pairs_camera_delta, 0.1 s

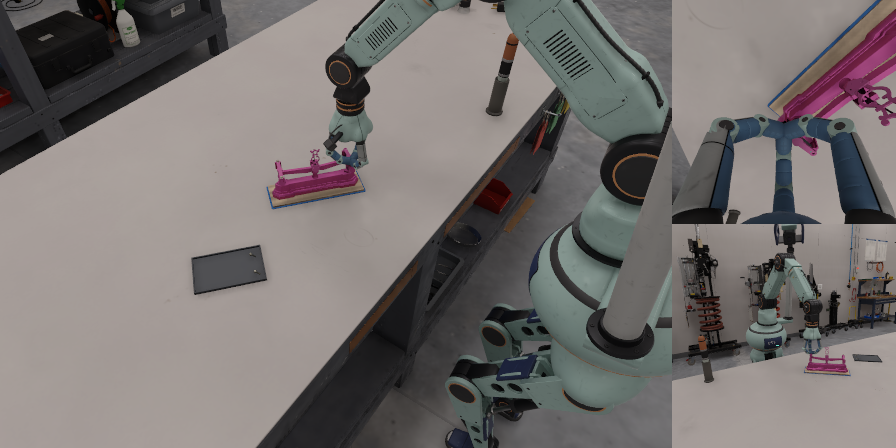R 36 -140 1170, 4 69 72, -51 -61 61, 0, tips 0 -7 132, 5 3 131, -5 2 131. Base. Camera 836, -1 -69 -73

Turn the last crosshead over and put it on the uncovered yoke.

position x=+0 y=+0 z=+0 thumb thumb_x=+0 thumb_y=+2 thumb_z=-1 index index_x=-3 index_y=-3 index_z=-2 middle middle_x=+3 middle_y=-1 middle_z=-2 | base forward=+0 left=+0 turn_left=+0.0
